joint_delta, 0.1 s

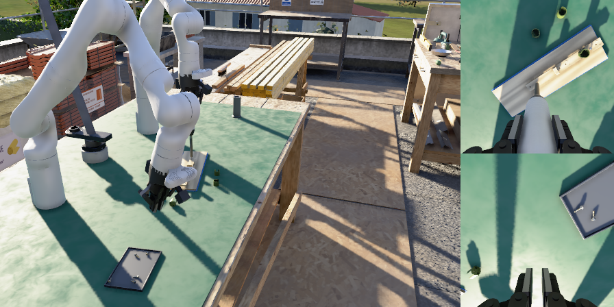R joints 2 43 23 87 -19 74 1, 483 -391 117, -31 14 -94, -43 -90 1, 10. L joints 37 21 -3 98 1 61 -20, 390 63 218, 0 0 -100, -33 -94 0, 32. Camera 958 -1223 702, -28 86 -42, 95 31 1

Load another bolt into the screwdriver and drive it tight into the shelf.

R459509519510449487445500 L500500500499500502500468
